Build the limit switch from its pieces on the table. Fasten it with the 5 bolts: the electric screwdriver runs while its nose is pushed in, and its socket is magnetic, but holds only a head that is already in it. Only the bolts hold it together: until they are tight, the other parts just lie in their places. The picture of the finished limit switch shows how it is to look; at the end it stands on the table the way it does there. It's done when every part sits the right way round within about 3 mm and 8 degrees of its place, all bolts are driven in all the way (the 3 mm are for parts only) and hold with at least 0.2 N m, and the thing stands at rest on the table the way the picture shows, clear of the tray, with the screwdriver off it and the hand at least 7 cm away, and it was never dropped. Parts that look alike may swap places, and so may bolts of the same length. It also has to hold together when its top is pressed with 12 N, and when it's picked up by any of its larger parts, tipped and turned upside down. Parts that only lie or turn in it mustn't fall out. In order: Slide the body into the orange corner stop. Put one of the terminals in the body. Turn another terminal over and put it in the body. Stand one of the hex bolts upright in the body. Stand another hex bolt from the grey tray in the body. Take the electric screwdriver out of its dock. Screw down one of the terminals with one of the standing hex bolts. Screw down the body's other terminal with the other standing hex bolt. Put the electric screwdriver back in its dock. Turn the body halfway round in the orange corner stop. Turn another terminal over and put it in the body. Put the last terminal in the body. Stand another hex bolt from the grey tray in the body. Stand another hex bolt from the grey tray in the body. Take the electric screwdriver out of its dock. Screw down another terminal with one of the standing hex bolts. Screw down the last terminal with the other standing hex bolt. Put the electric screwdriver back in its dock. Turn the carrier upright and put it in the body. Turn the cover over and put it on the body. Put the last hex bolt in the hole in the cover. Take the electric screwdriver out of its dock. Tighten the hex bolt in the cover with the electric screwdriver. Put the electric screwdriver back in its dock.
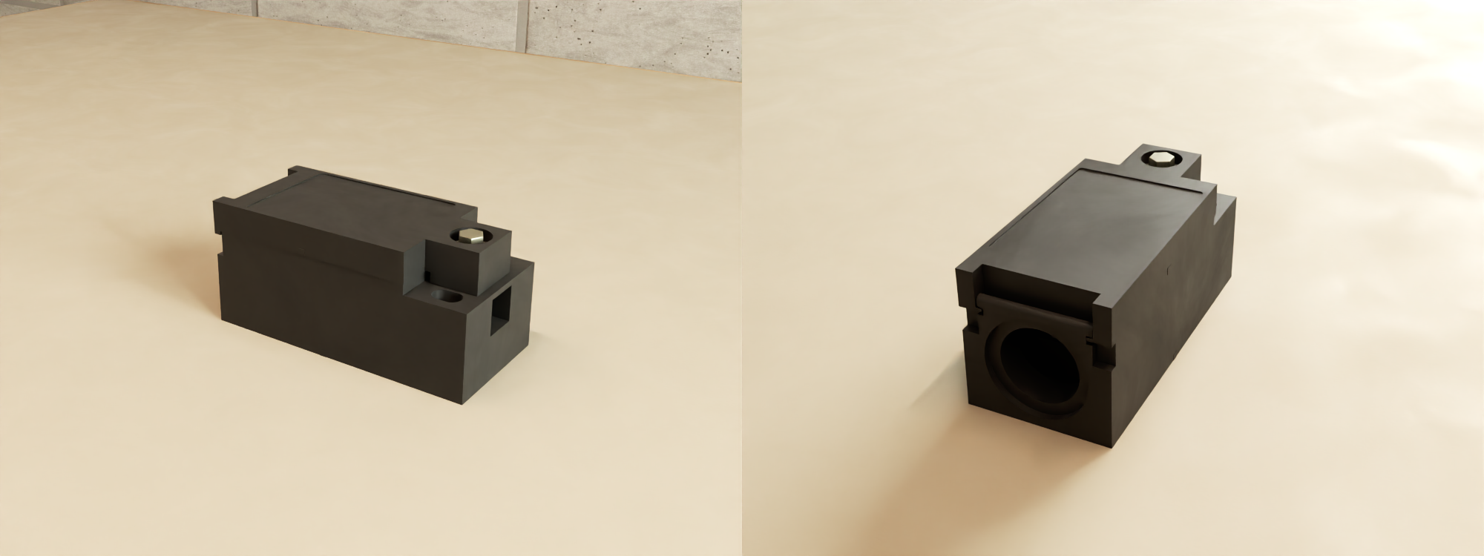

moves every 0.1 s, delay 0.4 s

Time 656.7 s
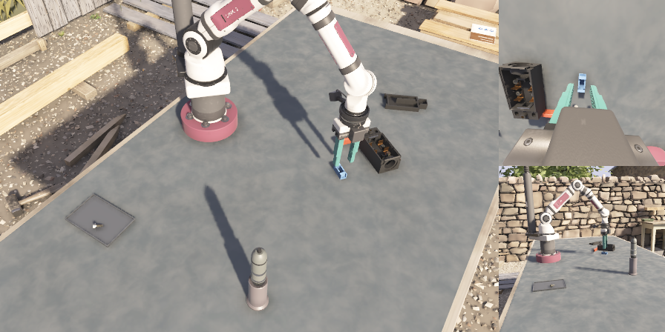C547 R567707447500600499405500469032

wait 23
R500504500
R500515501500500501500
R499526503
R499524503500499501500
R499513502
hold
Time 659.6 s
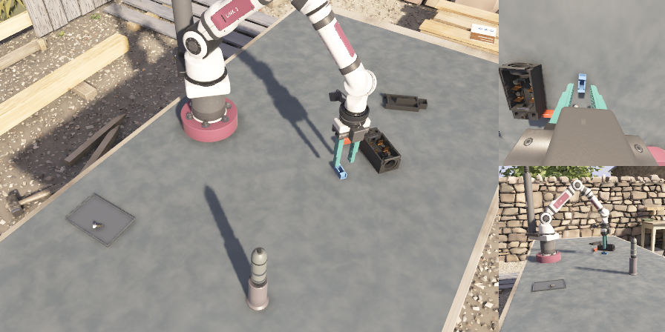C547 R567707447500600499405500469032

hold
hold
hold
hold
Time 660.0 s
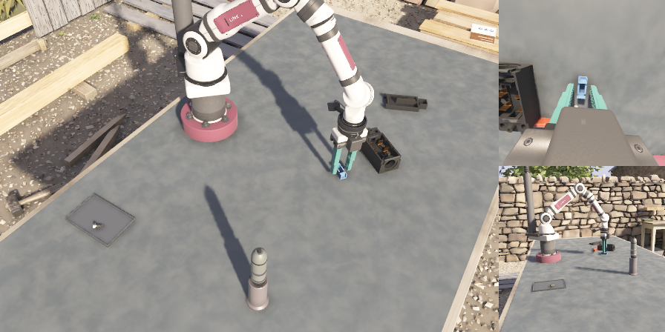C547 R567716448498600499405498469032

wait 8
R500500500500500500468
hold
hold
hold
hold
hold
R500498500
